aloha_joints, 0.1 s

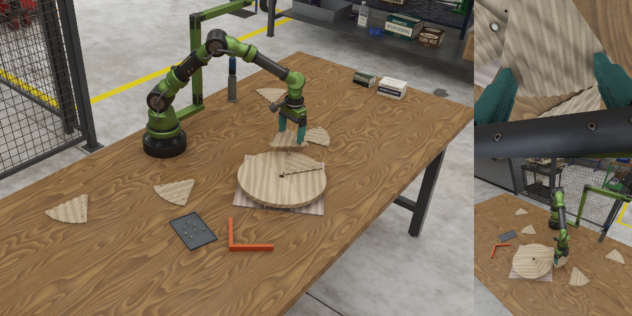R joints -29 38 12 85 -27 68 -54, 387 293 86, -1 1 -100, -98 21 1, 89. Camera 1272 -1065 1079, -53 63 -57, 76 65 2
[-0.501, 0.658, 0.211, 1.486, -0.475, 1.191, -0.949, 0.95]

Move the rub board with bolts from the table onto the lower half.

[-0.459, 0.708, 0.167, 1.380, -0.467, 1.251, -0.914, 1.00]
